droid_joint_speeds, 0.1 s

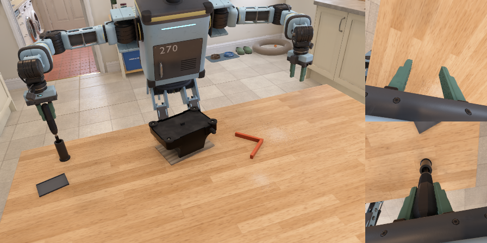R joints 100 92 -81 87 91 -88 -8, 368 -643 983, 1 0 -100, 5 -100 0, 28. L joints 93 81 -78 102 -93 86 -59, 418 499 952, 0 1 -100, 98 18 0, 51. Torso joints 459. Base. Camera 1506 -374 1550, -82 21 -53, 29 95 -7

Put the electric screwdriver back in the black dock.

[-0.17, -0.03, -0.12, 0.00, 0.02, 0.29, 0.02, 1.00, 0.00, 0.00, 0.00, -0.01, 0.00, 0.00, 0.00, 0.53, 0.000, 0.000, 0.000, 0.00]
